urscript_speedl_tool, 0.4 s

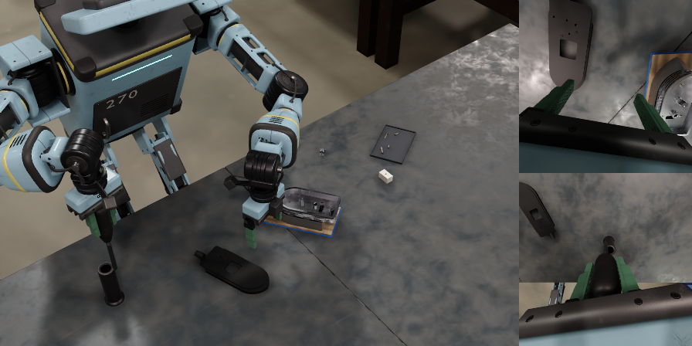R -380 1122 1034, 0 100 0, -66 0 -75, 35. L -40 1308 1176, -1 100 0, 56 1 83, 100. Base. Camera 2164, -3 69 72, 100 4 0

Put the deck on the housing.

speedl(in_tool([0.000, 0.000, 0.000, 0.00, 0.00, 0.00]), a=5) # right
rq_move(255) # right
speedl(in_tool([0.000, 0.000, 0.000, 0.00, 0.00, 0.00]), a=5) # left
rq_move(23) # left
set_base([-0.001, -0.130, 0.000])
